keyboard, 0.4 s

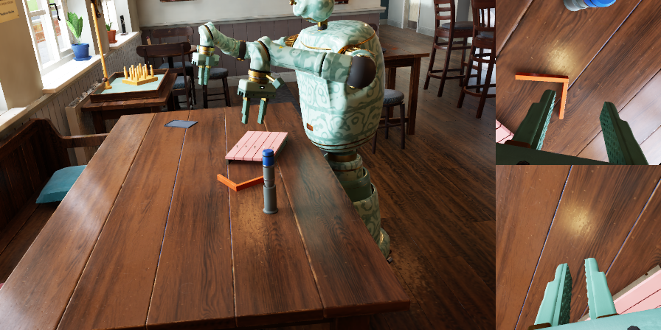R -223 413 1939, -20 98 -7, 75 19 63, 16. L -10 413 1333, -20 98 -7, -85 -21 -48, 47. Base. Camera 683, -2 39 92, 100 6 0

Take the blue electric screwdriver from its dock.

B 4 7 -0.6
